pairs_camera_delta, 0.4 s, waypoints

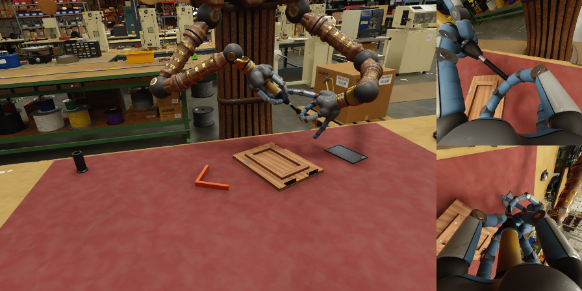R 279 -214 1174, 77 60 21, 38 -17 -91, 24, tips 0 -21 177, 22 1 178, 0 22 178, -21 1 178. L 370 -138 1202, -66 23 71, 46 -63 62, 0, tips 0 8 162, 131 0 169, 0 -7 162, -131 0 169. Base. Camera 589, -5 -89 -44

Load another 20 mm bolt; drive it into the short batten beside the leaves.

R: position x=+0 y=+1 z=-1 rotation rx=+0.1 ry=+0.1 rz=-0.3 grip=-15 thumb thumb_x=-1 thumb_y=+27 thumb_z=-18 index index_x=-34 index_y=+0 index_z=-22 middle middle_x=+1 middle_y=-36 middle_z=-24 ring ring_x=+35 ring_y=-1 ring_z=-24 | L: position x=-2 y=+1 z=+0 rotation rx=+3.5 ry=+4.2 rz=+1.7 thumb thumb_x=+0 thumb_y=-1 thumb_z=-1 index index_x=+0 index_y=+0 index_z=+0 middle middle_x=+0 middle_y=+1 middle_z=-1 ring ring_x=+0 ring_y=+0 ring_z=+0 | base forward=+0 left=+0 turn_left=+0.0
